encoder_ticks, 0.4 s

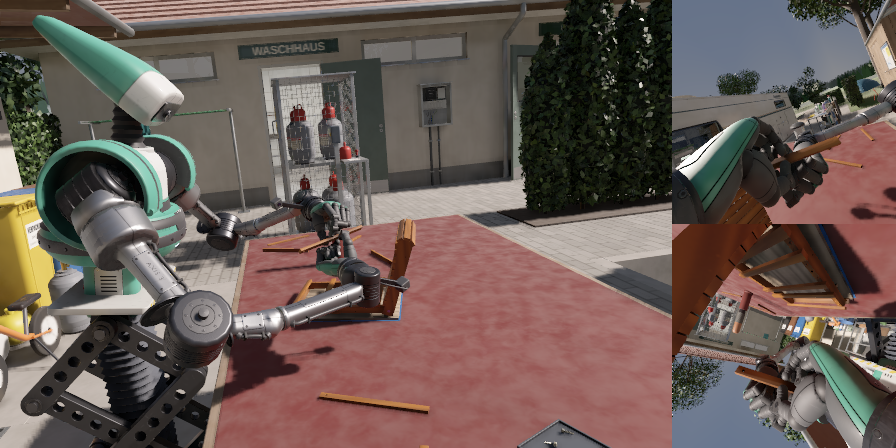R joints 42 34 -44 82 143 -73 106, 480 -6 210, 3 75 66, -41 61 -68, 2, tips 17 33 107, 18 57 109, 7 44 65, -10 42 57, -22 41 52. L joints 32 35 -32 111 102 -43 -37, 464 -25 207, 3 -75 -66, -38 60 -70, 2, tips 18 -34 106, 19 -57 109, 7 -45 66, -10 -41 59, -21 -40 54. Torso joints 229. Base. Camera 357 -1045 481, 11 97 -22, 99 -14 -9
2521,2430,1549,2986,3674,1215,3252,2,17,33,107,18,57,109,7,44,65,-10,42,57,-22,41,52,2418,2446,1687,3307,3207,1560,1622,2,18,-34,106,19,-57,109,7,-45,66,-10,-41,59,-21,-40,54,229,0,0,2048

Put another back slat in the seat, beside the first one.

2521,2430,1549,2986,3674,1214,3253,11,17,26,107,18,66,108,7,44,68,-10,42,59,-21,41,53,2417,2446,1687,3307,3208,1561,1622,0,18,-36,105,19,-53,107,7,-45,66,-11,-42,59,-21,-40,54,229,0,0,2048
